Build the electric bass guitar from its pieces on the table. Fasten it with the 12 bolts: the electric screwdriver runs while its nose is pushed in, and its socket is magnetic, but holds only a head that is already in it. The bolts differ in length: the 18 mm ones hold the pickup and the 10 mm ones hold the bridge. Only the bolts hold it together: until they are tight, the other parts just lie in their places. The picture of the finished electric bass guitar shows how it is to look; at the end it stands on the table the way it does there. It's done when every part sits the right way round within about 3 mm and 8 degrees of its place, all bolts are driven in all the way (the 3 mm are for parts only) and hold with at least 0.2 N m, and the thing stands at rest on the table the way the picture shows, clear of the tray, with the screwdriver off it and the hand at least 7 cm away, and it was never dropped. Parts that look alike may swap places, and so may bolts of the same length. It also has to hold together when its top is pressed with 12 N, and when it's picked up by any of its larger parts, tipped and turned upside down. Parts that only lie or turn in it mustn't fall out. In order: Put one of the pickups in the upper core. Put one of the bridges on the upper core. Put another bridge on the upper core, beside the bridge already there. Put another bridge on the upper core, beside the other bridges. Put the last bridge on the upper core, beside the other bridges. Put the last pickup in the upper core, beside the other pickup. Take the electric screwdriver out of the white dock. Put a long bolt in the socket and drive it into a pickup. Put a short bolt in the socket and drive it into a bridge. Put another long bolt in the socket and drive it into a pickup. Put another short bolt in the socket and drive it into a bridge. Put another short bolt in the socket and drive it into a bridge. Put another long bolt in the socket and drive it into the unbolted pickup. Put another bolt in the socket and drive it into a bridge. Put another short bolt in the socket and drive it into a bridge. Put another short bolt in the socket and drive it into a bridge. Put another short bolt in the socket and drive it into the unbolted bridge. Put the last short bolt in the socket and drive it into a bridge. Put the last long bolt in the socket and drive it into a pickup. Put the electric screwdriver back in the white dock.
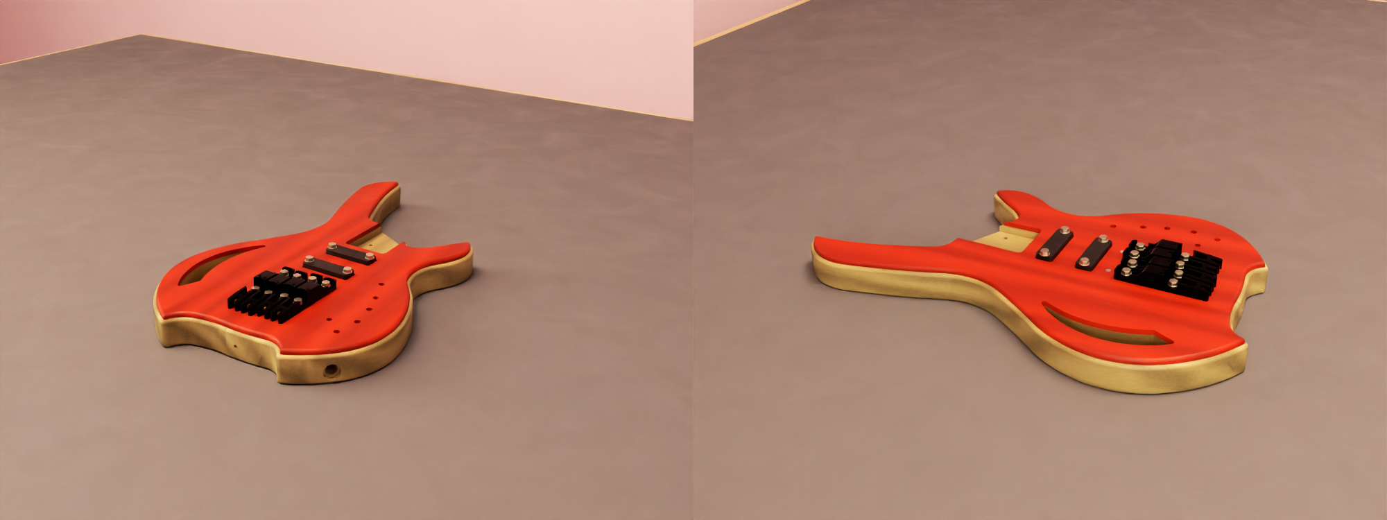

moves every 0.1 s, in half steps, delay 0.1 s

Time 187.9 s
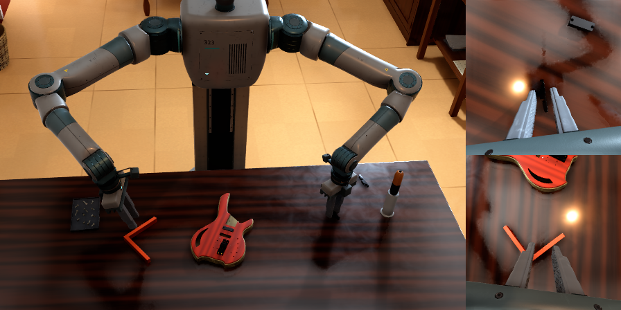C544 R430854538529596503497504400032e361776605 L598888579500600500579500561010e652788637

L500498502500500500500
hold
hold
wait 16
L497480503501502502500e503486497
L491456502500506506500
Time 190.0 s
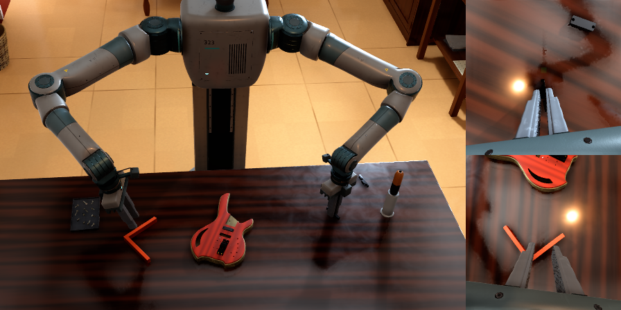C544 R430854538529596503497504400032e361776605 L598887579500600500579500561011e652787637

L462434495502512515500
L423424487504518526500
L389432481504524534500
L370444476502528540500
L362456476500528541500e470508453
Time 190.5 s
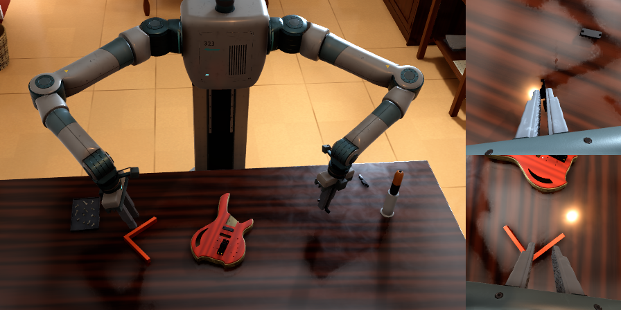C544 R430854538529596503497504400032e361777605 L582874576483598502585514550011e650784633

L357464479500528541500
L355466478498526543500
L353466476496526542500
L354462474493526544500
R501498502500500500540 L353460476491524543500e451536449
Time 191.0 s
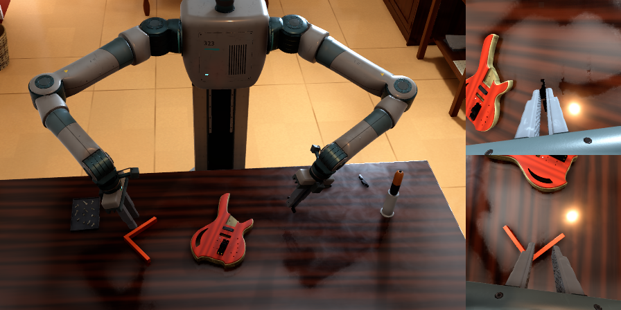C544 R430854538529596503497504400032e361777605 L552867571455589507586540532011e642789623

R516492508499500498540 L355462476491524543500
R540482520499502498530 L353464476489522543500
R572472534497506495500 L354466474489522543500
R598462547498508493500 L355468470487520544500
R614458555496510491500 L357466471485520544500e426562457
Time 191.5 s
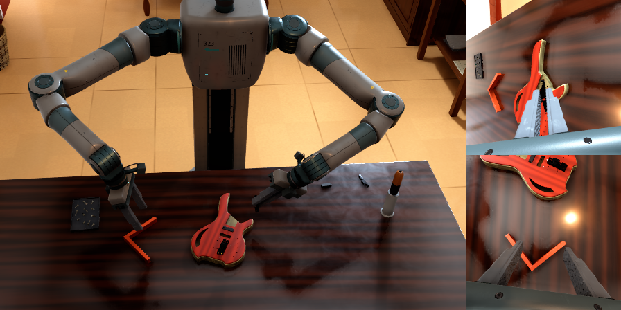C544 R439851542531595501495503400076e361776604 L521860565432572512573566515011e630799612

R621454559497510489500 L358464473485518544500
R623458560497510489500 L362462474483516543500
R624462558497510489500e532490469 L366462477483514543500
R627474554497510489500 L380464476484512539500
R628488550497510489500 L400470479485510533500
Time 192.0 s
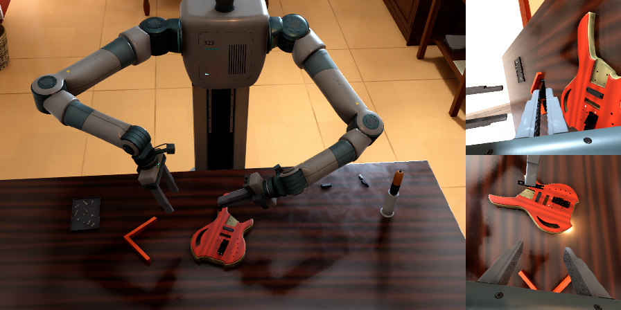C544 R465843554537593495487500401076e366774599 L493852559415550514550586498011e613811605

R612514540499508489500 L433480487490506522500
R584532525e544526464 L465488493495502513500
R551532511
R524520504499502498500
hold
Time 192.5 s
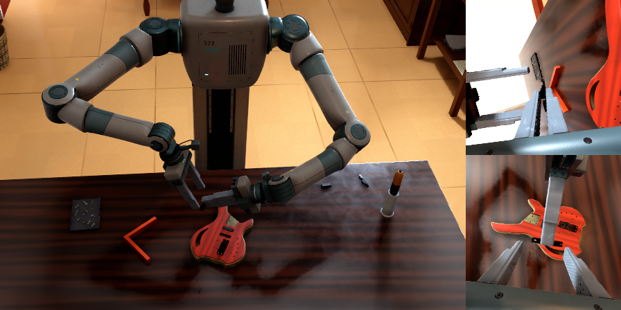C544 R481848558541591493483500401076e374778593 L484850556410542515541591493011e607818604

hold
hold
hold
hold
hold
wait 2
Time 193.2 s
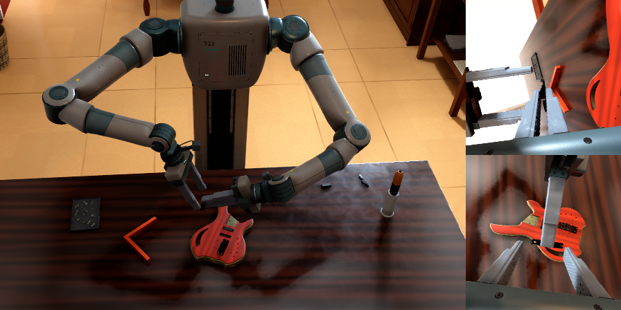C544 R481848558542591493483500401076e374778593 L484850557410542515541591493011e607818604

hold
L500498502
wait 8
R502502500
R505508497
R508516494
R510518494
R508514494
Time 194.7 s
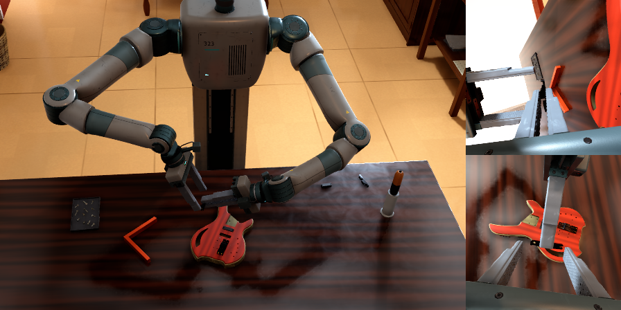C544 R482850558542591493483500401076e375779592 L484850557410542515541591493011e607818604

R505508497
R502504499
R502502500
hold
R501500502
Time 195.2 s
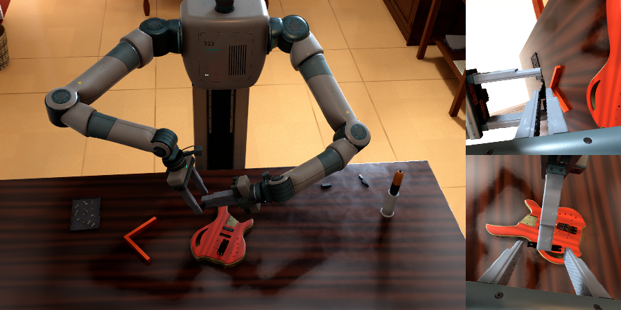C544 R483851557542591493483500401076e376780592 L484850557410542515541591493011e607818604

R501500502500500500460
R501498502500500500460
R501498502500500500460
R501498502500500500490
R501498502500500500490
R501498502500500500490
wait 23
L500498502498500500521
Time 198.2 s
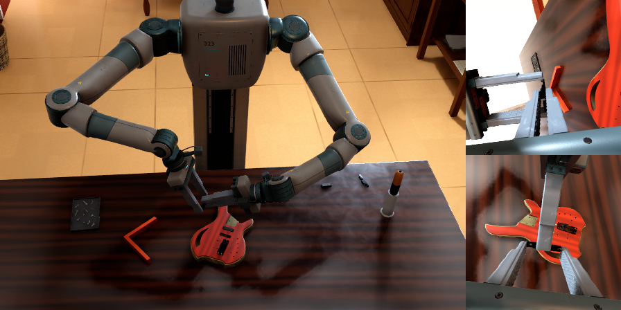C544 R483852556542591493483500402063e376780592 L484850557410542515541591493011e607818604

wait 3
L501498502
hold
hold
L516492500
L540480498e525484506
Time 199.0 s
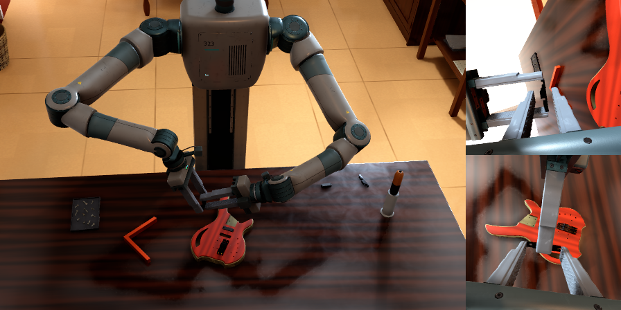C544 R483852556542591493483500402063e376780592 L484850556411542515542591493032e607818604

L574476502501498494500
L604478512504496484500
R505504495501502504500 L623488527506494475500
R512514484503504511500 L630500541507494471496
R520528468506508518500 L629510553508492469500e589438549
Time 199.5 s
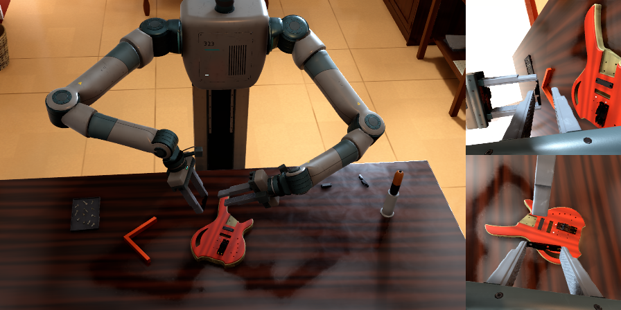C544 R484853556540591493482500402063e378780590 L504847559415552513552586497028e622808610

R528542453508510527500 L630520559508492469500
R532552444509512531500 L629522563508492469500
R535560441508514535500 L630528565508492469500
R533564442505516536500 L631528563508492469500e572452567
R532568444505516536500 L631530561506490468500
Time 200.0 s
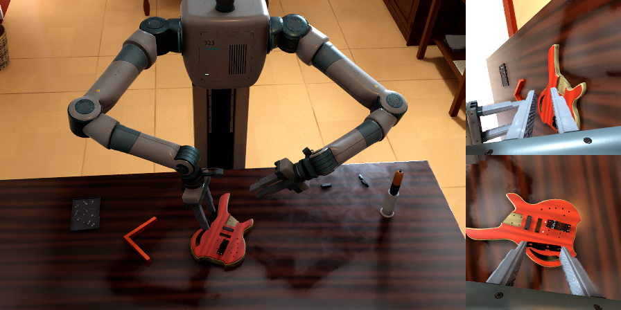C544 R490864544519598497473503404063e400781578 L532852572428569511569572505028e641797624

R524566454504514534500 L631528561506490468500
R517564465503512528500 L629528561506490468500
R509552480501510521500 L627524562506490468500
R503540488 L626526566504490468500
R499524496 L624524566503488470500
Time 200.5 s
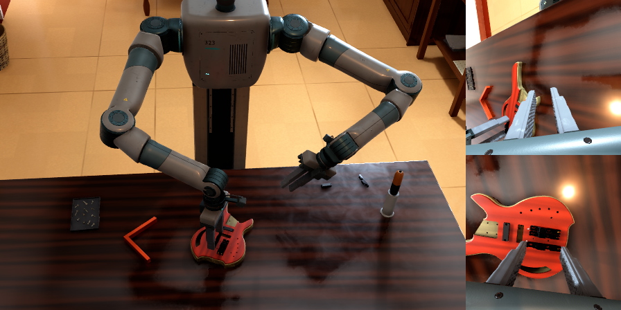C544 R494877537500600500465500406063e420785573 L559858584444583508583555513028e653789641

R496514499 L622526563503488470500e540464578
R498508501 L622524563503488470500
L622522563501488469500
L627520562501488469500
R500500502 L631520563501486469500
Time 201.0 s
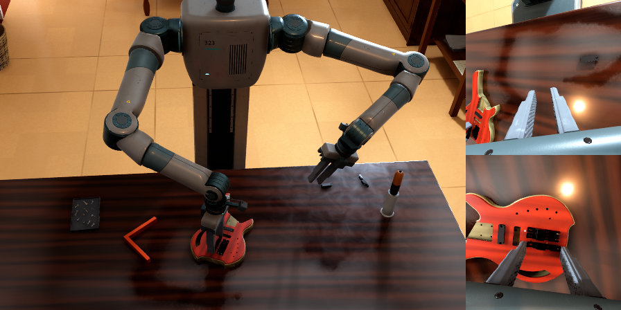C544 R494879537500600499465499406063e421787573 L585863597462592505591536522028e662782659

L632522564501486469500
L630522565499486469500
L628524565499486469500
L628526567498486468500
R498498501 L627532562498486468500
